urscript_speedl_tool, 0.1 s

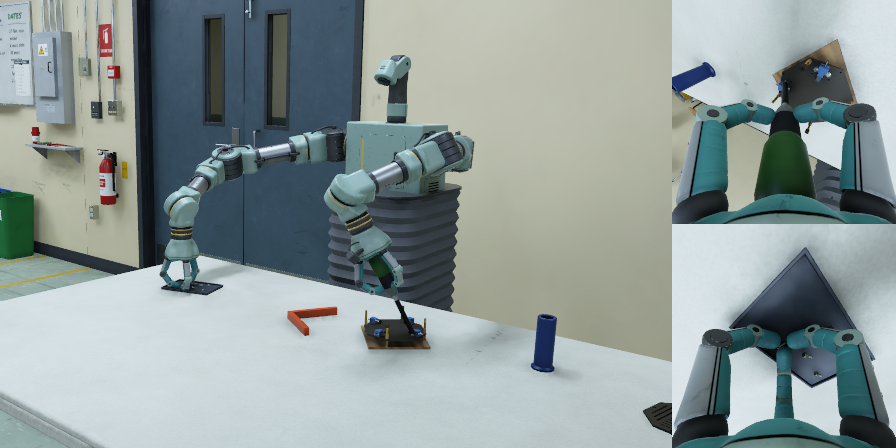R -426 536 1801, 0 100 0, 100 0 -2, 9, tips 0 -13 132, 11 6 132, -11 6 132. L 136 407 1409, 47 88 -6, -88 46 -5, 23, tips 0 20 131, 15 -11 132, -19 -8 132. Base. Camera 538, 1 18 98, 100 -3 0

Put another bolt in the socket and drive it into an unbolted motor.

speedl(in_tool([0.000, 0.000, 0.000, 0.00, 0.00, 0.00]), a=5) # right
rq_move(235) # right
set_thumb([0.000, 0.000, 0.000]) # right
set_index([0.000, 0.000, 0.000]) # right
set_middle([-0.010, 0.000, 0.001]) # right
speedl(in_tool([0.004, 0.006, 0.004, 0.00, 0.00, 0.00]), a=5) # left
rq_move(240) # left
set_thumb([0.000, 0.000, 0.000]) # left
set_index([0.000, 0.000, 0.000]) # left
set_middle([0.000, 0.000, 0.000]) # left
set_base([0.000, 0.000, 0.00])
